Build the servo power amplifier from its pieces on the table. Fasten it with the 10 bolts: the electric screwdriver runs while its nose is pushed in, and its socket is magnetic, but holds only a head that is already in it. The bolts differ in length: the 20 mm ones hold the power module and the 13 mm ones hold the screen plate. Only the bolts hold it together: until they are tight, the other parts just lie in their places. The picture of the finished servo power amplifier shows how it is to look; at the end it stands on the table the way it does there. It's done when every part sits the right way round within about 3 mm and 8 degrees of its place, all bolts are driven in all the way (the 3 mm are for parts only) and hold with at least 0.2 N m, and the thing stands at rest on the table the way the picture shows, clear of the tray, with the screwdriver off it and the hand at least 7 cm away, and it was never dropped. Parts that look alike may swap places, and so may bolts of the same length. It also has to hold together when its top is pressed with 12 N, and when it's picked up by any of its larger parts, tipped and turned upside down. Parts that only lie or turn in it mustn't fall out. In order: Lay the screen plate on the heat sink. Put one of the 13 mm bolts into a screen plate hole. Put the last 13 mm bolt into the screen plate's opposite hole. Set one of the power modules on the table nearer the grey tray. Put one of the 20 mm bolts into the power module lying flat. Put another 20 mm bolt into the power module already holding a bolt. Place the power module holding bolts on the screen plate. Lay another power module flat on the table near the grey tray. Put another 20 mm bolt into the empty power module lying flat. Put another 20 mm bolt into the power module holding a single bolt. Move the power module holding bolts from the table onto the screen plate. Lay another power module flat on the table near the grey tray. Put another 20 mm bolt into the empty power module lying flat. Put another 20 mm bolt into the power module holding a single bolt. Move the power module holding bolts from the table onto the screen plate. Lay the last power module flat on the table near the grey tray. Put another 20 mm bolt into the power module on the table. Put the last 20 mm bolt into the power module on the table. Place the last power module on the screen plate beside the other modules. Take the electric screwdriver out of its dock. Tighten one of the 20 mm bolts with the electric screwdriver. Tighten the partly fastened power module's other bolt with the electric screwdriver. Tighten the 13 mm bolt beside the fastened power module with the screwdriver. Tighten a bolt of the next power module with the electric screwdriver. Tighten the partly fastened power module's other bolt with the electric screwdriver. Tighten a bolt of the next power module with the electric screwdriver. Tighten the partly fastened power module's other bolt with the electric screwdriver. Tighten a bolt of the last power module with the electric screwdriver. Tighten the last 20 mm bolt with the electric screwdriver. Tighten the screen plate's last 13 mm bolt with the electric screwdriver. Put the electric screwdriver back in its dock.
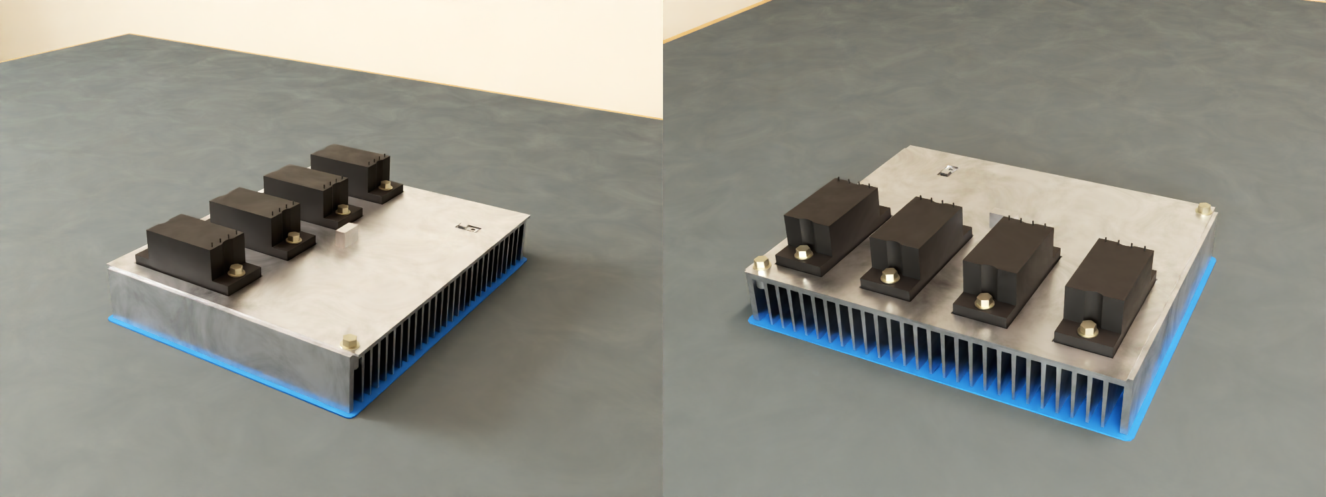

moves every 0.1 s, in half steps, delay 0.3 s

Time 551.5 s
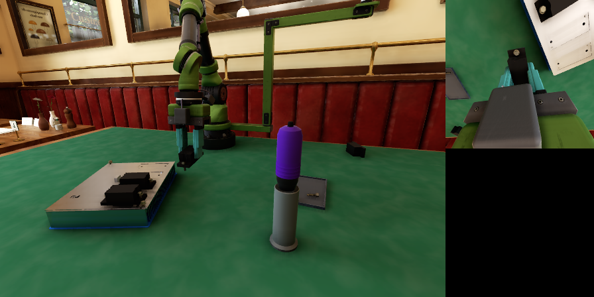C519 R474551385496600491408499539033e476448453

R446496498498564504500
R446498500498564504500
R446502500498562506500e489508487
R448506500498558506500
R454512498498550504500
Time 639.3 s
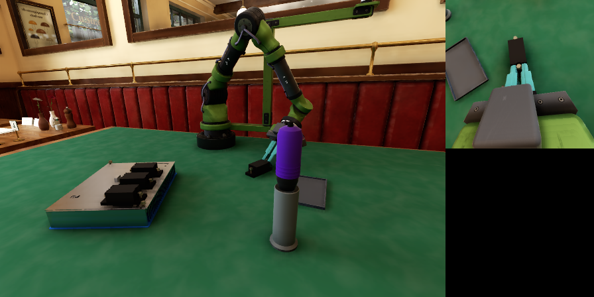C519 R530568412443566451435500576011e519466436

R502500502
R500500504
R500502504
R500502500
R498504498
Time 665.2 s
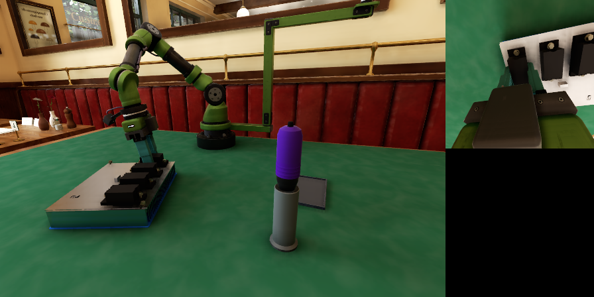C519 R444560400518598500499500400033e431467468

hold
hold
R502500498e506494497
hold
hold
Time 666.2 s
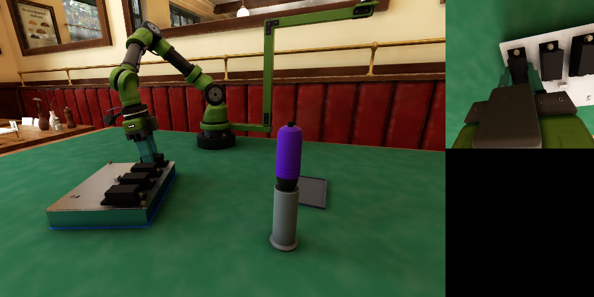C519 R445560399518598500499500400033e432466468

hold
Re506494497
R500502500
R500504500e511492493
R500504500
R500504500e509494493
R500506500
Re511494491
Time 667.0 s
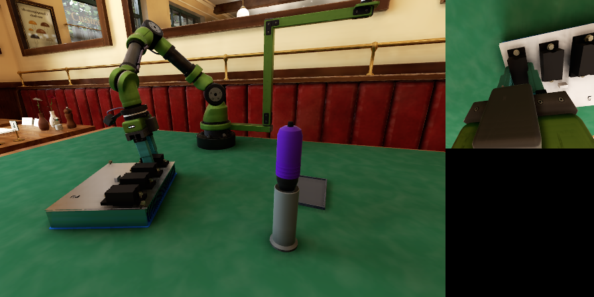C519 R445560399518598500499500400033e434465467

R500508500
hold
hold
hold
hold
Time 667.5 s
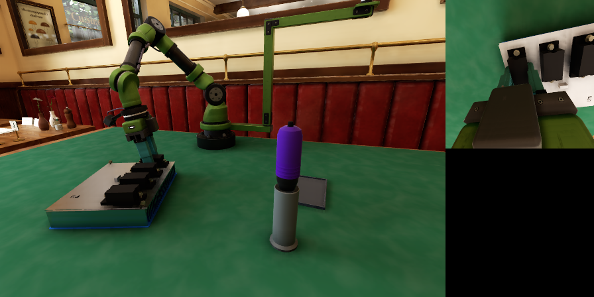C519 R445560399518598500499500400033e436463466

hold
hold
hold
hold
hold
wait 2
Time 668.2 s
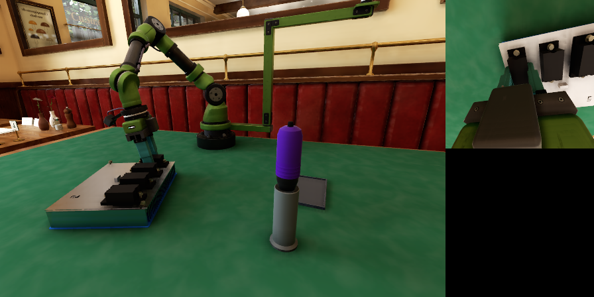C519 R445560399518598500499500400033e436463466

hold
hold
hold
hold
hold
hold
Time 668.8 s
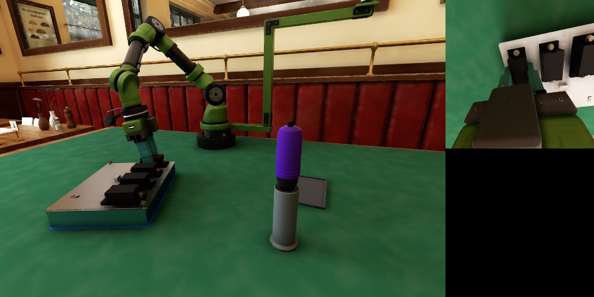C519 R445560399518598500499500400033e436463466

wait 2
R500506500
R500504500
R500498500
R500492500
R500484500
R500482500e516484501
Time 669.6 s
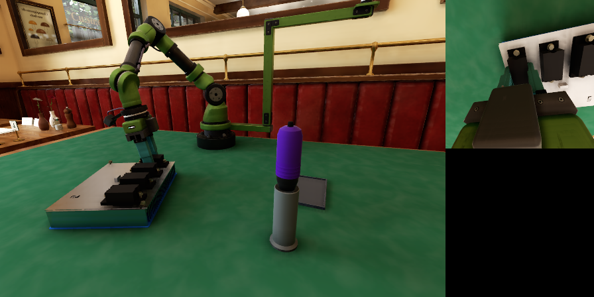C519 R445560399518598500499500400033e436463466

R500484500
R500488500e516486499
R500492500
hold
hold
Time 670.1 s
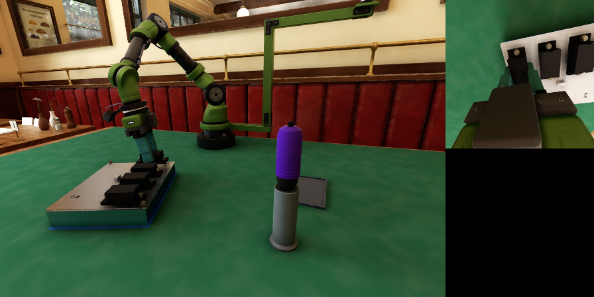C519 R445557399518598500499500400033e439461466

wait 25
R500502500
R500506500
R500510502
R498514502
R498514500
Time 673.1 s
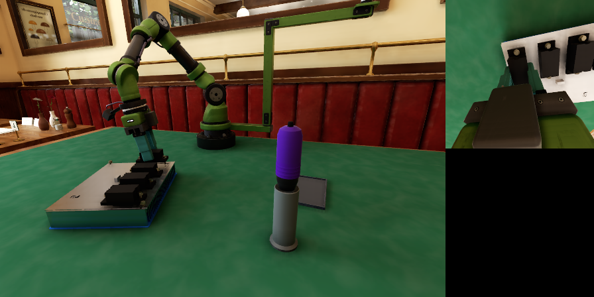C519 R445556399518598500499500400033e440460466

R500510500
hold
hold
R500500500
hold
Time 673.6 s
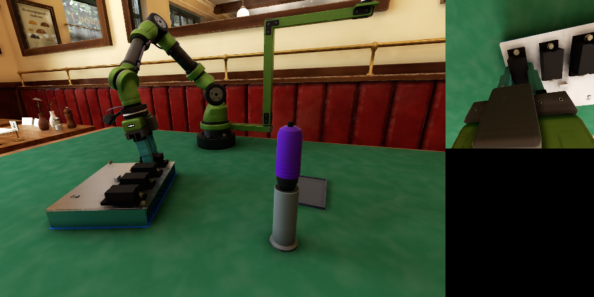C519 R444560400518598500499500400033e439461465

hold
hold
hold
hold
R500502500
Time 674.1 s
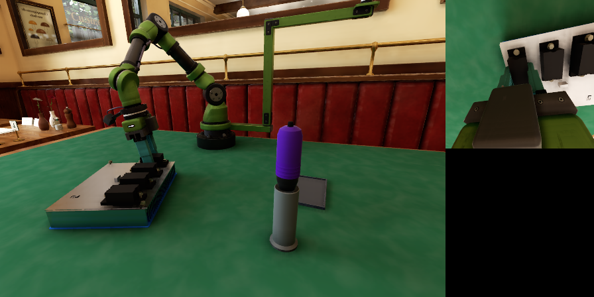C519 R444560400518598500499500400033e439461465

hold
R500504500
R500506500
R500508500
R498506500
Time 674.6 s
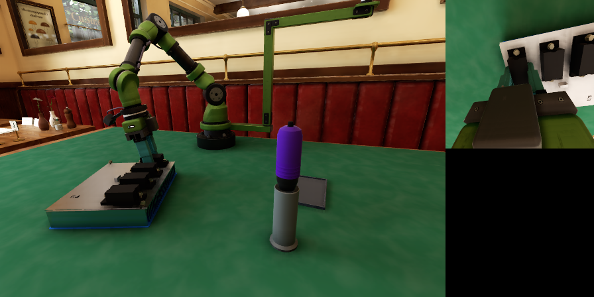C519 R444560400518598500499500400033e438461465

R498506500
hold
R498508500
hold
hold
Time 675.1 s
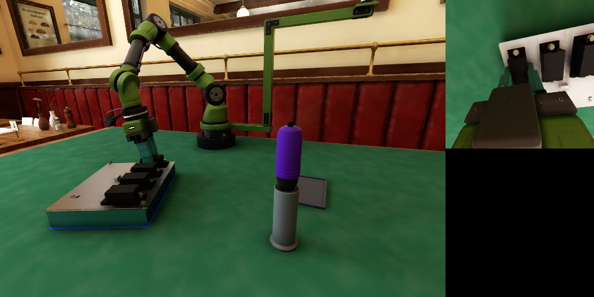C519 R445561399518598500499500400033e438461464

hold
hold
hold
hold
hold
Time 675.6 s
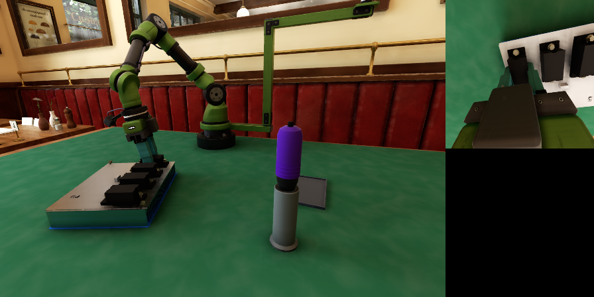C519 R445561399518598500499500400033e438461464

hold
hold
hold
hold
hold
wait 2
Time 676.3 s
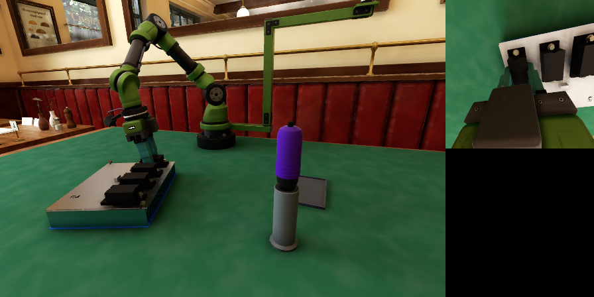C519 R445561399518598500499500400033e438461464

hold
hold
hold
hold
hold
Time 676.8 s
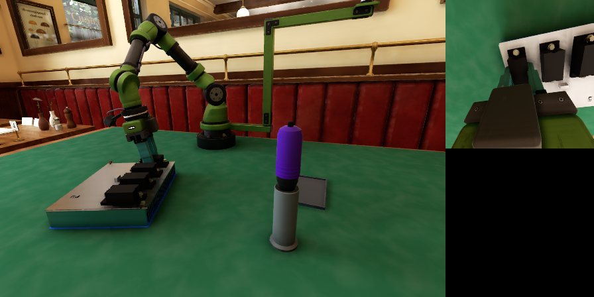C519 R445561399518598500499500400033e438461464

hold
hold
hold
hold
hold
hold
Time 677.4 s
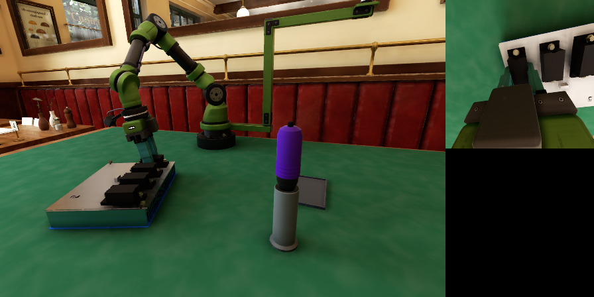C519 R445561399518598500499500400033e438461464

hold
hold
hold
hold
hold
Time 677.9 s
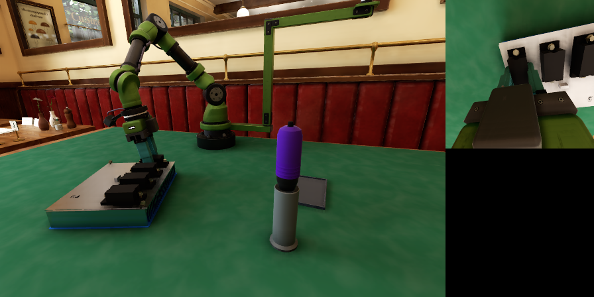C519 R445561399518598500499500400033e438461464

hold
hold
hold
hold
hold
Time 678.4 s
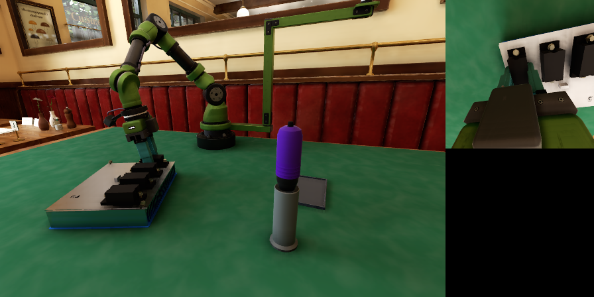C519 R445561399518598500499500400033e438461464

hold
hold
hold
hold
hold
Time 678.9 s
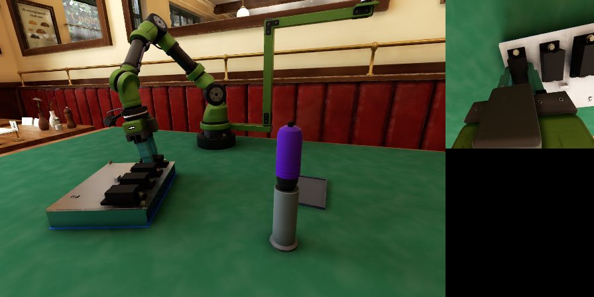C519 R445561399518598500499500400033e438461464

hold
hold
hold
hold
hold
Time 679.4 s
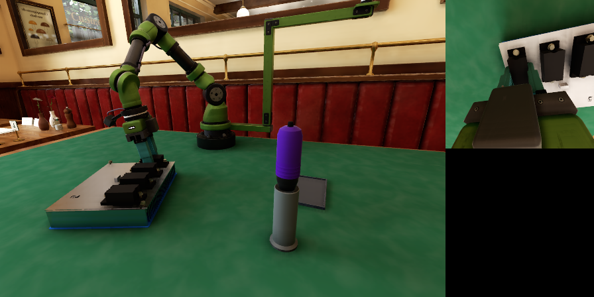C519 R445561399518598500499500400033e438461464

hold
hold
hold
hold
hold
hold
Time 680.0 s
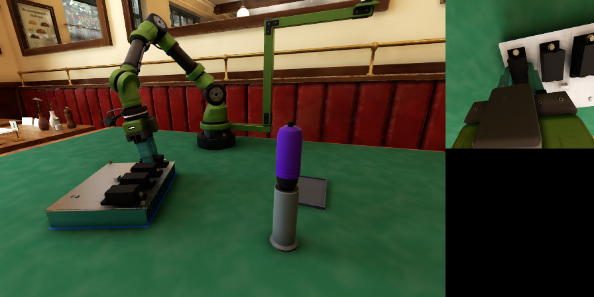C519 R445561399518598500499500400033e438461464

hold
hold
hold
hold
hold
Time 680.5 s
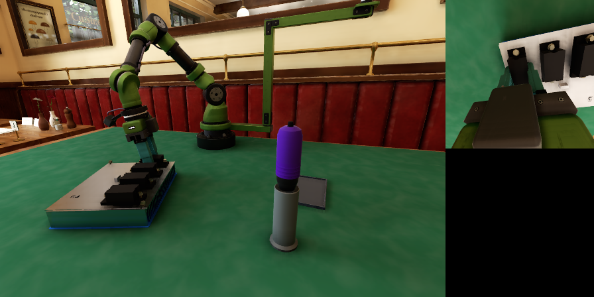C519 R445561399518598500499500400033e438461464

hold
hold
hold
hold
hold
R498508500500500500514
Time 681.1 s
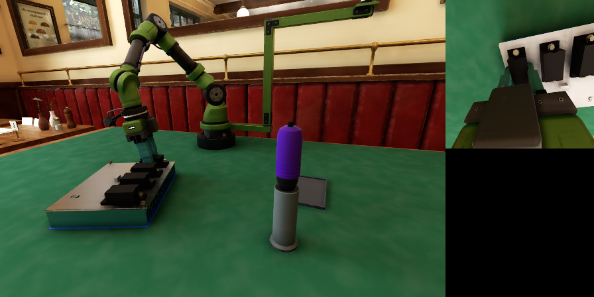C519 R445561399518598500499500400033e438461464

R498508500500500500511
hold
hold
hold
hold
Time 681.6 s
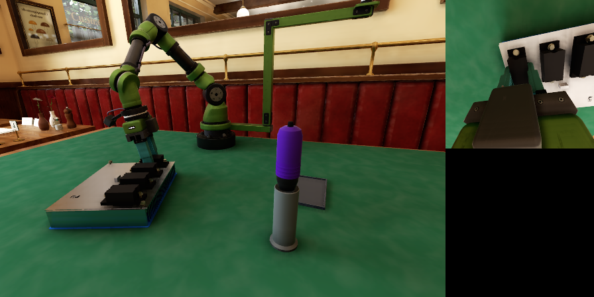C519 R445561399518598500499500400033e438461464

R500498500
R500496500
R502492500
R502484500
R500476500
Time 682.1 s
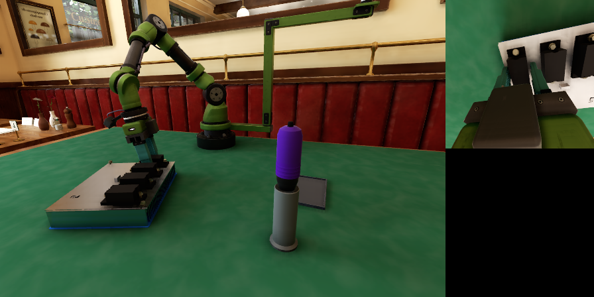C519 R444562400518598500499500400044e438462464

R500466500
R500458498
R507452489500504500500
R516446477500510500530
R529444462498516502500
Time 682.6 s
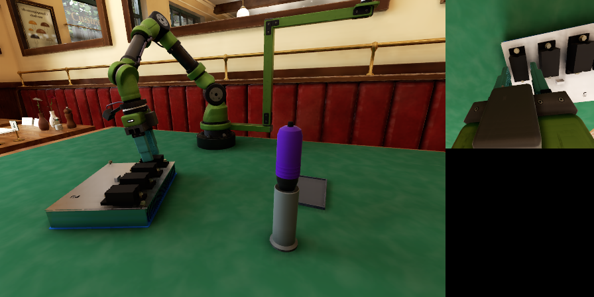C519 R445555399518598500499500400044e440459466

R540444447496522504500
R552448434496526504500
R560452429496530502500
R564454427494530500500
R568458427494530498500
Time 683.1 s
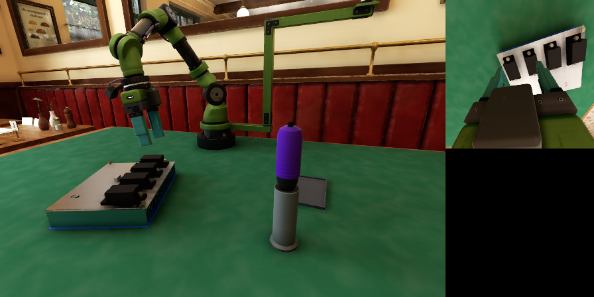C519 R452540390516599495485498401074e448454465

R570462427494528498500
R570468429494528496500
R574472428495528494500
R576474428493526493500
R580476430493524493500
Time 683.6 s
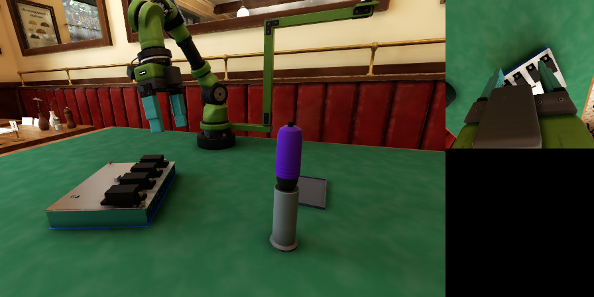C519 R470529370514598487458494409074e456454454

R582478434495524492500
R583484437495524490500e528526448
R585488437495524490500
R591490439495522490500
R593492443495520490500
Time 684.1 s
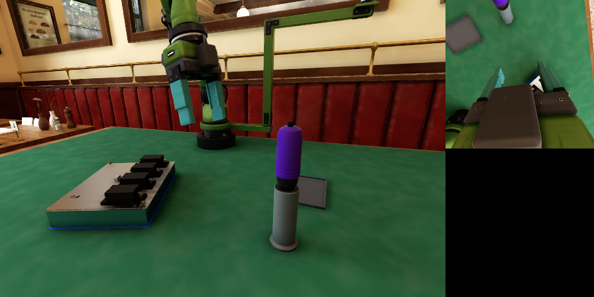C519 R492522351516596478437493423074e464458440

R584496451497518490500
R570500460497516490500
R548504474497510492500
R529506484498506496500
R515504493
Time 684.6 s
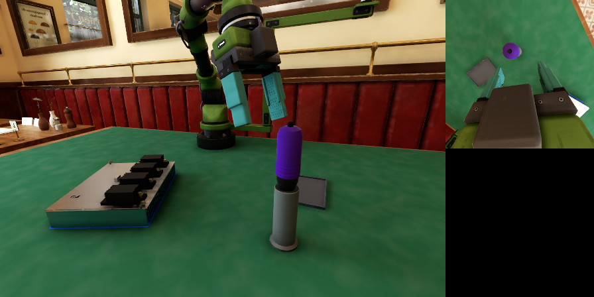C519 R516520336521594472423498437074e476467426

hold
R500500500
hold
hold
hold
hold
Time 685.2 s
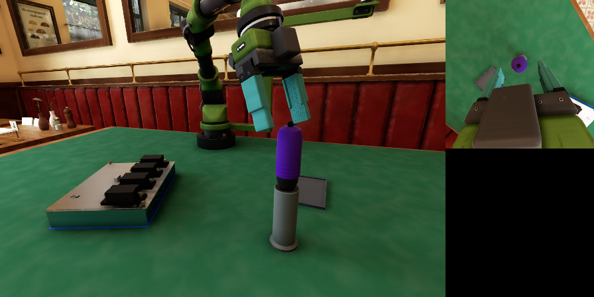C519 R522521333522593470420500440074e481470423

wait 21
R500500500500500500484
R500504498
R502510498
R504520494
R507532491
R509542489
R511546487
R511544489
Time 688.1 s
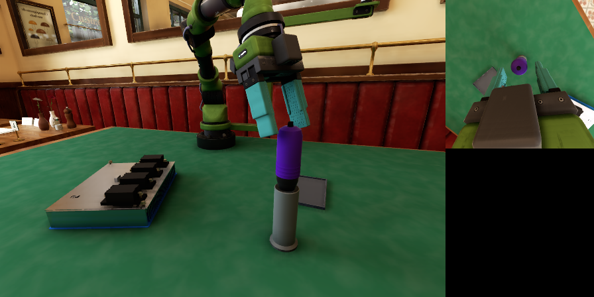C519 R522524332522593470420500440058e481471422

R509536491
R507530491
R507522493
R504518494
R502516496
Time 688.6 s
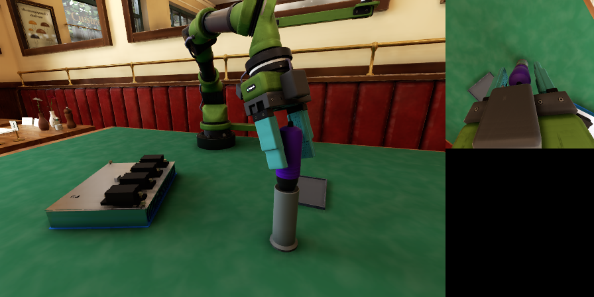C519 R525535329522593470420500440058e483476418

R502512496
R502508498
R502504498
hold
R500502500
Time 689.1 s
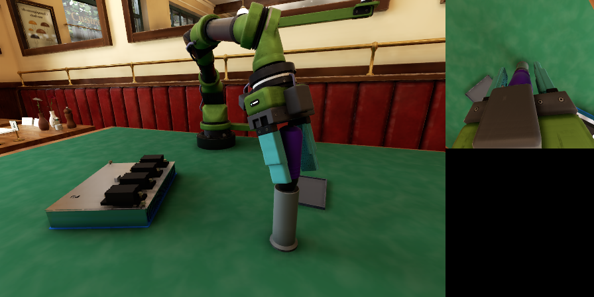C519 R526540328522593470420500440058e483479416

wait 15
R500502500500500500460
R500502500500500500460
R500502500500500500460
hold
R500502500500500500460
R500502500500500500460
hold
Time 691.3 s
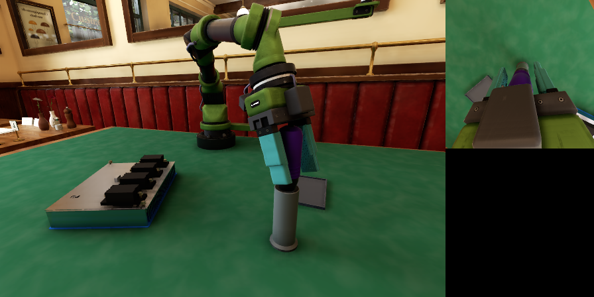C519 R526540328522593470420499440054e484479416

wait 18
R500496498
R500490498
R500476498
R500462500
R500454500
R500452500
